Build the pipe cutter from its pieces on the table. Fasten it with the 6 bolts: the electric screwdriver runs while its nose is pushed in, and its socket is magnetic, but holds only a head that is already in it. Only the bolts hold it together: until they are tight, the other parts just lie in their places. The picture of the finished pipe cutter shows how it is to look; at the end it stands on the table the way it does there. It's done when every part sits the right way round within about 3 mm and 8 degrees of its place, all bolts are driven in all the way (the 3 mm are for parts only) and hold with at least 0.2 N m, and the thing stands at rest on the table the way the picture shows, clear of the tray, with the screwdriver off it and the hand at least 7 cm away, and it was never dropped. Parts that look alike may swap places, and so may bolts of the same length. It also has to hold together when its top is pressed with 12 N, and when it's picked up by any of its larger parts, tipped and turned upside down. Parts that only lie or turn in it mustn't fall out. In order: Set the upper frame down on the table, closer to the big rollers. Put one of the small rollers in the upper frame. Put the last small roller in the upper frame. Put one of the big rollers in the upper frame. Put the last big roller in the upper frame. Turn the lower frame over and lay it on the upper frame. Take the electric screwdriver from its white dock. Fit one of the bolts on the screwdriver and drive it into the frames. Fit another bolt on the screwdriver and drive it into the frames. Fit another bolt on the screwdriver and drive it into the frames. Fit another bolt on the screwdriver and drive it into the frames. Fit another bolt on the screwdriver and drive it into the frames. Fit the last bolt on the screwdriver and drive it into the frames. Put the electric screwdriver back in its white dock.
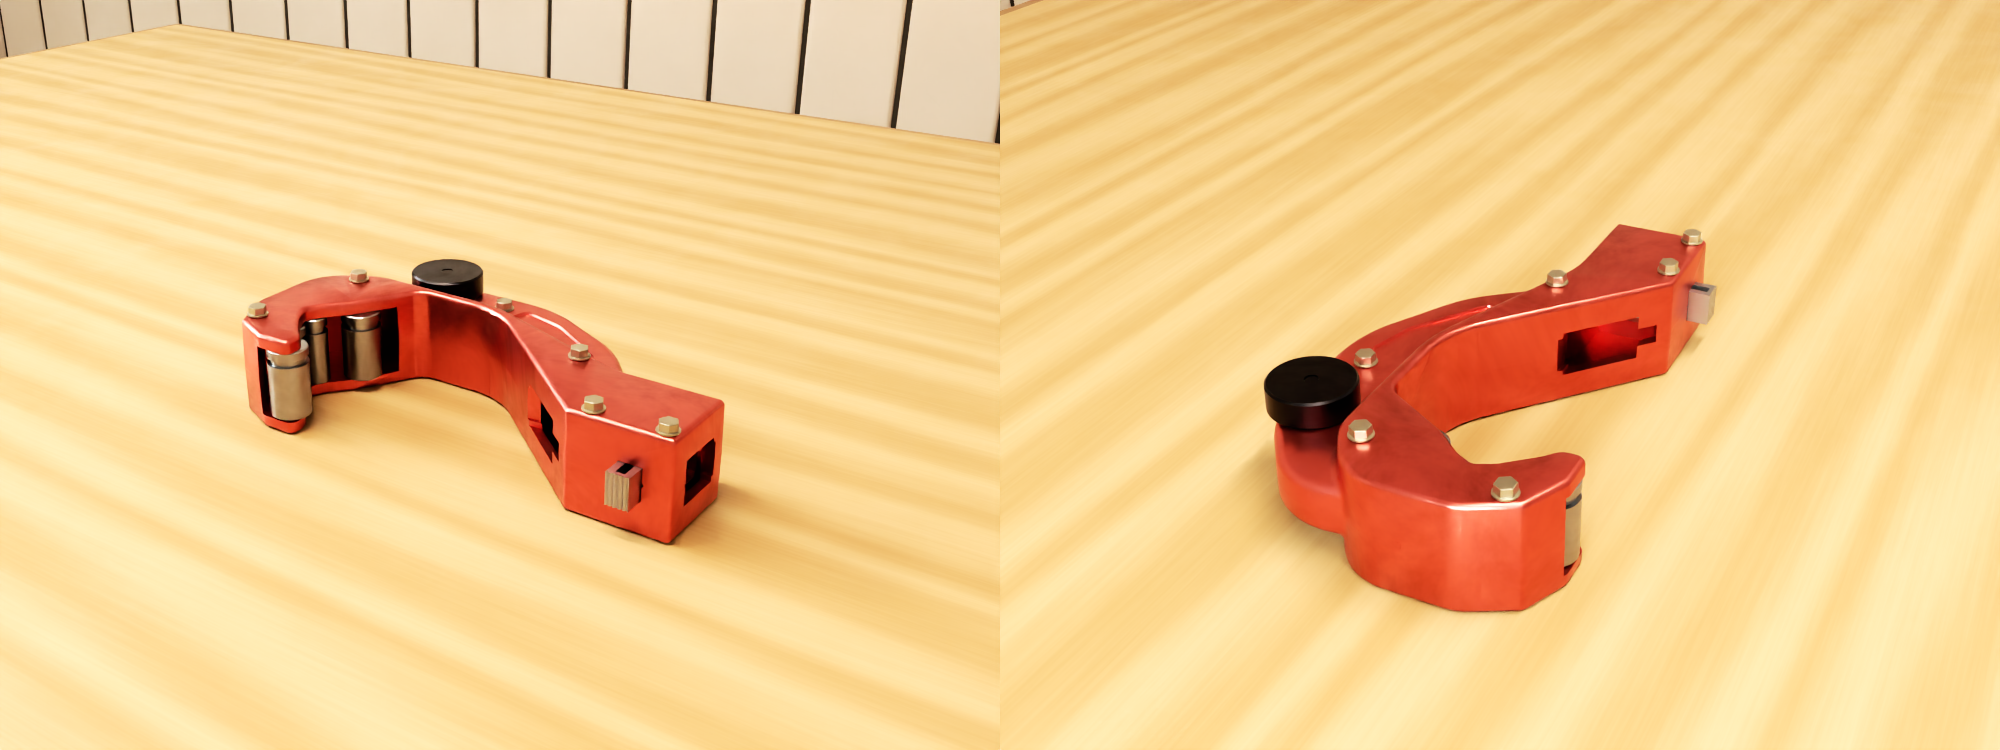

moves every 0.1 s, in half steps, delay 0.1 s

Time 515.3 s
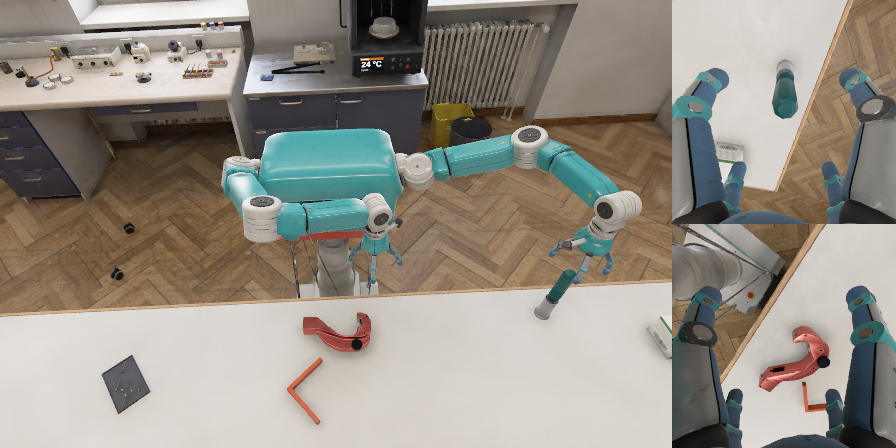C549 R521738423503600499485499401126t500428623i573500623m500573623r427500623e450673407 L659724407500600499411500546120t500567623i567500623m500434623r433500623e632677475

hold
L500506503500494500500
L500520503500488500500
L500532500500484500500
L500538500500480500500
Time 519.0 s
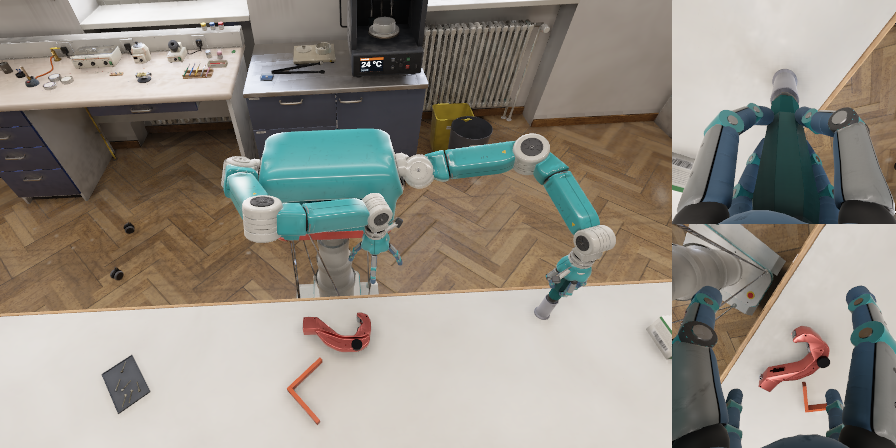C549 R521738423503600499485499401126t500428623i573500623m500573623r427500623e450673407 L659754407500600499402500521030t500522624i521500624m500479624r478500624e633682473

Lt500491496i486500493m500513494r514500494
Lt500483491i476500485m500524486r524500486
Lt500479489i470500481m500529482r530500481
hold
hold
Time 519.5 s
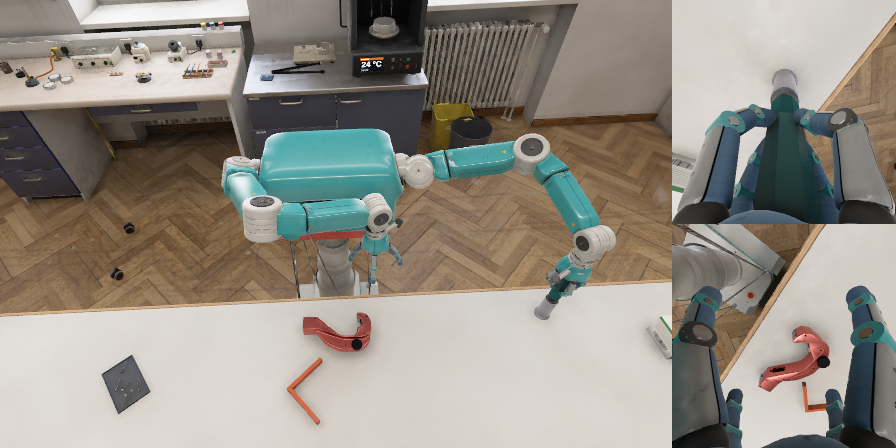C549 R521738423503600499485500401126t500428623i573500623m500573623r427500623e450673407 L659754407500600499402500522026t500521623i519500623m500481623r480500623e633682473

Lm500527483
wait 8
L500488503
L500478503
L499468501
L497462503
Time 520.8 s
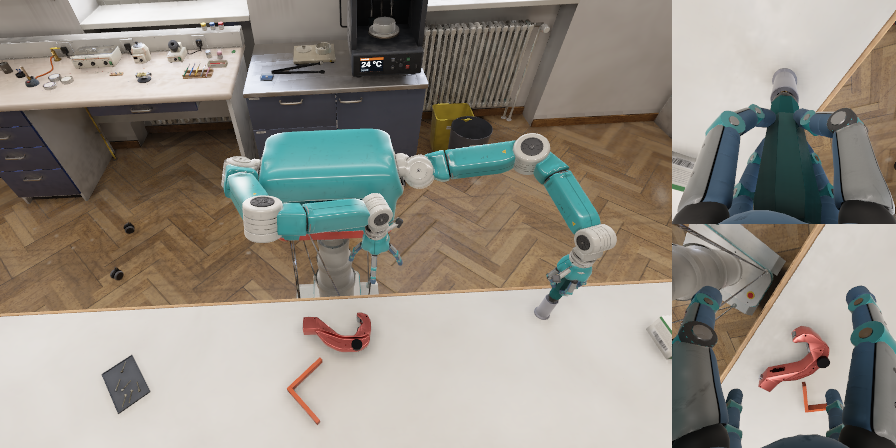C549 R522738423503600499485500401126t500428623i573500623m500573623r427500623e450673407 L659753407500600499402500521026t500520623i519500623m500481623r480500623e633681473

L499460501
L499460501
L500462503
L500462503
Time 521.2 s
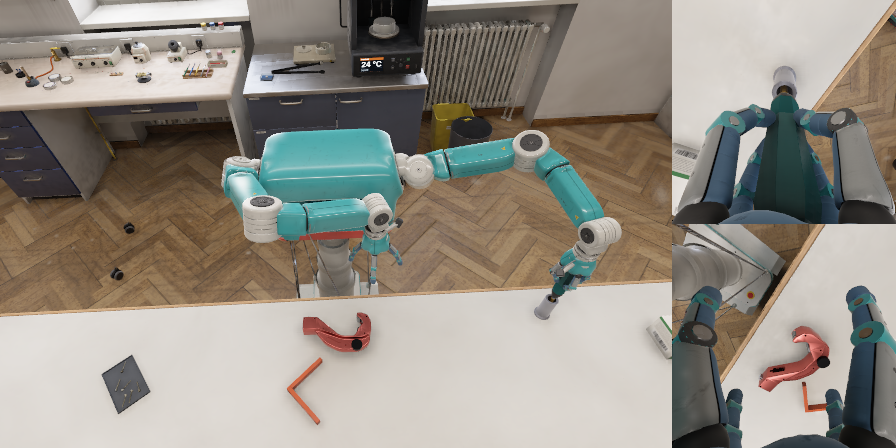C549 R521738423503600499485499401126t500428623i573500623m500573623r427500623e450673407 L659746407500600499402500521026t500520623i519500623m500481623r480500623e633680474

L499456501
L499450501
L499446501
L500444500
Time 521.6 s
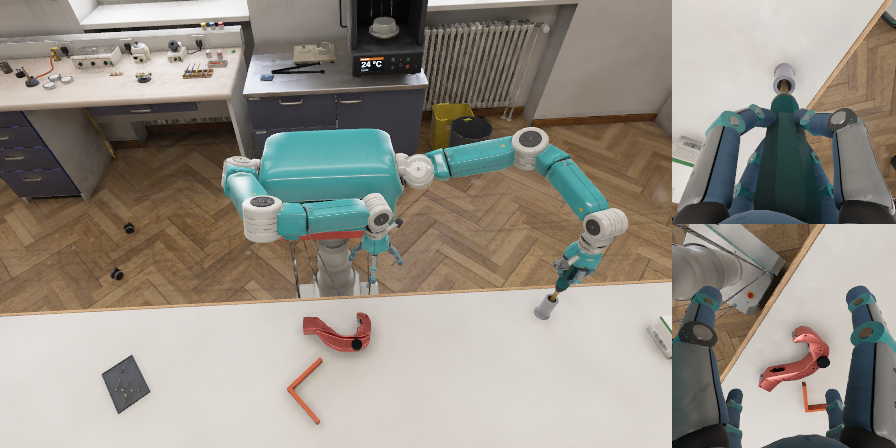C549 R521738423503600499485500401126t500428623i573500623m500573623r427500623e450673407 L659738408500600499402500521026t500520623i519500623m500481623r480500623e632678475

L500450500
L499458501
L499470501
hold
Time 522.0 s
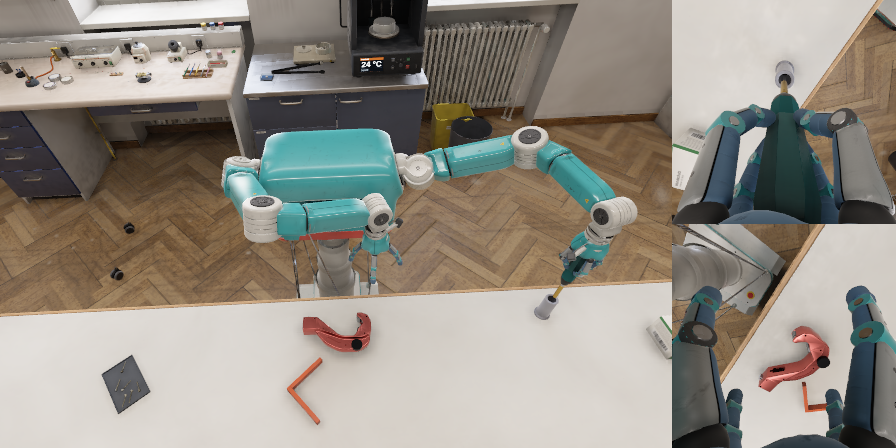C549 R521738423503600499485500401126t500428623i573500623m500573623r427500623e450673407 L659728407500600499402500521026t500520623i519500623m500481623r480500623e632677475

L499492501
Li472501483
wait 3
Li472501483
Li472501483
Li472501483m499527484
Li472501483r529501482
Li472501483r529501482
Li472501483r529501482
Li472501483r529501482
Li472501483m499527484r529501482
Li472501483m499527484r529501482
Li472501483m499527484r529501482
Li472501483m499527484r529501482
Li472501483m499527484r529501482
Li472501483m499527484r529501482
Li472501483m499527484r529501482
Li472501483m499527484r529501482
Li472501483m499527484r529501482
Li472501483m499527484r529501482
Li472501483m499527484r529501482
Li472501483m499527484r529501482
Li472501483m499527484r529501482
Li472501483m499527484r529501482
Li472501483m499527484r529501482
Li472501483m499527484r529501482
Li472501483m499527484r529501482
Li472501483m499527484r529501482
Li472501483m499527484r529501482
Li472501483m499527484r529501482
Li472501483m499527484r529501482
Lt500480489i472501483m499527484r529501482
Li472501483m499527484r529501482
Li472501483m499527484r529501482
Li472501483m499527484r529501482
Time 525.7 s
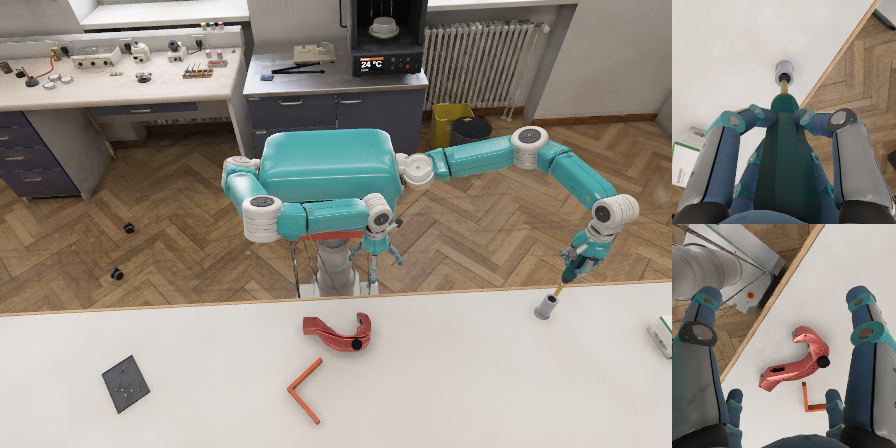C549 R521738423503600499485500401126t500428623i573500623m500573623r427500623e450673407 L659727407500600499402500521026t500520623i519500623m500481623r480500623e632677475

Li472501483m499527484r529501482
Li472501483m499527484r529501482
Li472501483m499527484r529501482
Li472501483m499527484r529501482
Li472501483m499527484r529501482
Li472501483m499527484r529501482
Li472501483m499527484r529501482
Li472501483m499527484r529501482
Li472501483m499527484r529501482
Li472501483m499527484r529501482
Li472501483m499527484r529501482
Li472501483m499527484r529501482
Li472501483m499527484r529501482
Li472501483m499527484r529501482
Li472501483m499527484r529501482
Li472501483m499527484r529501482
Li472501483m499527484r529501482
Li472501483m499527484r529501482
Li472501483m499527484r529501482
Li472501483m499527484r529501482
Li472501483m499527484r529501482
Li472501483m499527484r529501482
Li472501483m499527484r529501482
Li472501483m499527484r529501482
Li472501483m499527484r529501482
Li472501483m499527484r529501482
Li472502483m499527484r529501482
Li472502483m499527484r529501481
Li472502483m499527484r529501481
Li472502483m499527484r529502482
Li472502483m499527484r529502482
Li472502483m499527484r529502482
Li472502483m499527484r529502482
Li472502483m499527484r529502482
Li472502483m499526484r529502482
Li472502483m499526484r529502482
Li472502483m499527484r529502482
Li472502483m499527484r529502482
Li472502483m499526484r529502482
Li472502483m499526484r529502482
Li472502483m499526484r529502482
Li472502483m499526484r529502482
Li472502483m499526484r529502482
Li472502483m499526484r529502482
Li472502483m499526484r529502482
Li472502483m499526484r529502482
Li472502483m499526484r529502482
Li472502483m499526484r529502482
Li472502483m499526484r529502482
Li472502483m499526484r529502482
Li472502483m499526484r529502482
Li472502483m499526484r529502482
Li472502483m499526484r529502482
Li472502483m499526484r529502482
Li472502483m499526484r529502482
Li472502483m499526484r529502482
Li472502483m499526484r529502482
Li472502483m499526484r529502482
Li472502483m499526485r529502482
Li472502483m499526485r529502482
Li472502483m499526484r529502482
Li472502483m499526484r529502482
Li472502483m499526484r529502482
Li472502483m499526485r529502482
Li472502483m499526485r529502482
Li472502483m499526485r529502482
Li472502483m499526484r529502482
Li472502483m499526484r529502482
Li472502483m499526485r529502482
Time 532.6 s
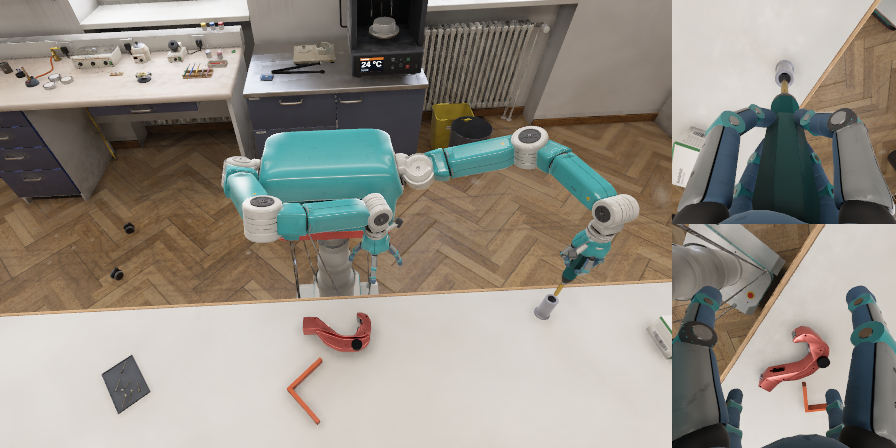C549 R521738423503600499485500401126t500428623i573500623m500573623r427500623e450673407 L659727407500600499402500521026t500520623i519500623m500481623r480500623e632677475

Li472502483m499526485r529502482
Li472502483m498526485r529502482
Li472502483m498526485r529502482
R490490502 Li472502483m498526485r529502482
R477484501 Li472502483m498526485r529502482
R460472499 Li472502483m498526485r529502482
R443462500 Li472502483m498526485r529502482
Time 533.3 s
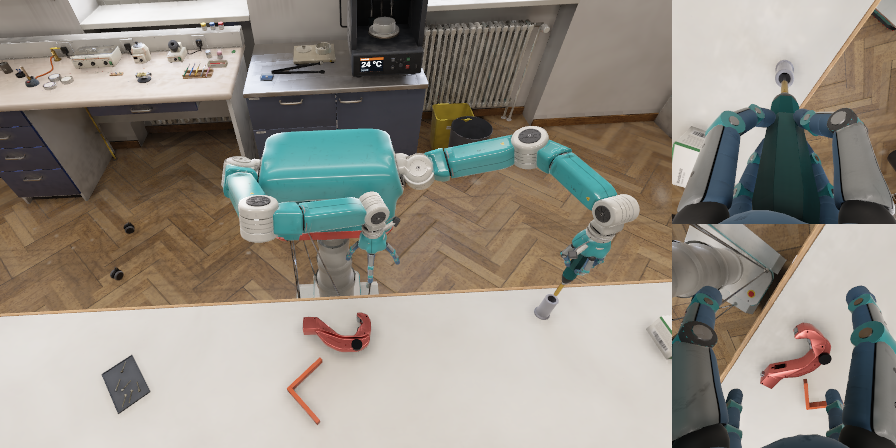C549 R518736423503600499485499401126t500428623i573500623m500573623r427500623e448672407 L659727407500600499402500521026t500520623i519500623m500481623r480500623e632677475

R429452501 Li472502483m498526485r529502482
R421446501 Li472502483m498526485r529502482
R416442500e418462498 Li472502483m498526485r529502482
R415440501 Li472502483m498526485r529502482
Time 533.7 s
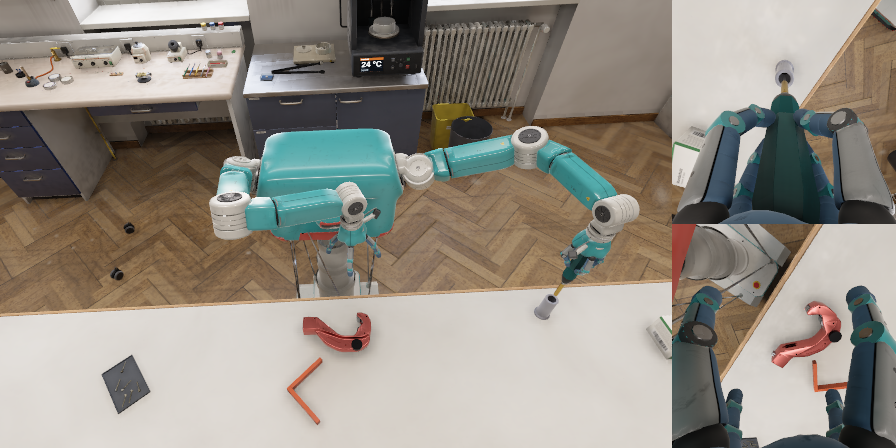C549 R503726423504600499485499401126t500428623i573500623m500573623r427500623e434666404 L659727407500600499402500521026t500520623i519500623m500481623r480500623e632677475

R416440500 Li472502483m498526485r529502482
R416442497 Li472502483m498526485r529502482
R416442497 Li472502483m498526485r529502482
R414444500 Li472502483m498526485r529502482
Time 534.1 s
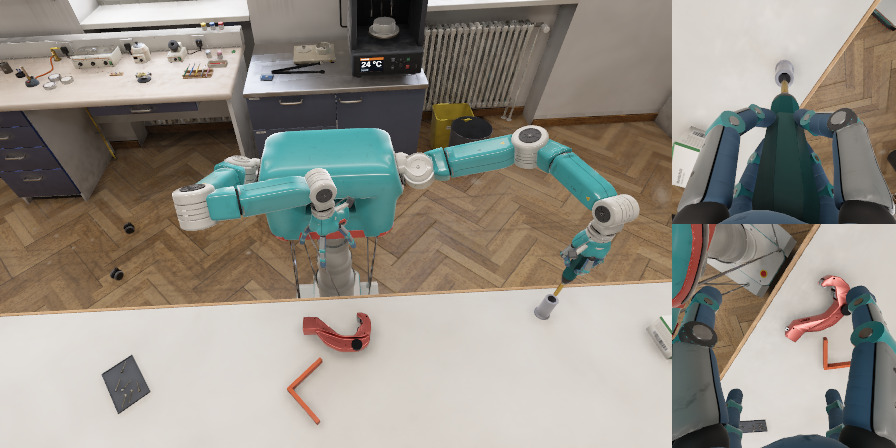C549 R485714422504600499485499401126t500428623i573500623m500573623r427500623e415660406 L659727407500600499402500521026t500520623i519500623m500481623r480500623e632677475

R415444501 Li472502483m498526485r529502482
R416444500e417484535 Li472502483m498526485r529502482
R424448501 Li472502483m498526485r529502482
R432454503 Li472502483m498526485r529502482
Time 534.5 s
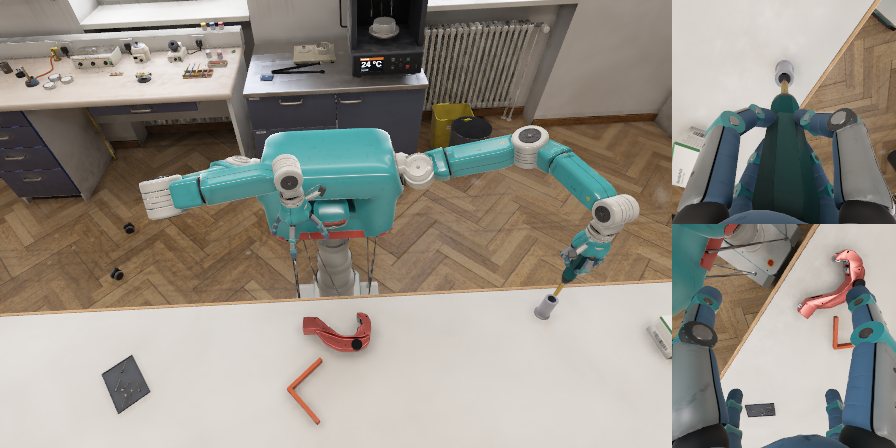C549 R466702422504600499485499401126t500428623i573500623m500573623r427500623e395657412 L659727407500600499402500521026t500520623i519500623m500481623r480500623e632677475

R446464503 Li472502483m498526485r529502482
R463474502 Li472502483m498526485r529502482
R480484501 Li472502483m498526485r529502482
Li472502483m498526485r529502482
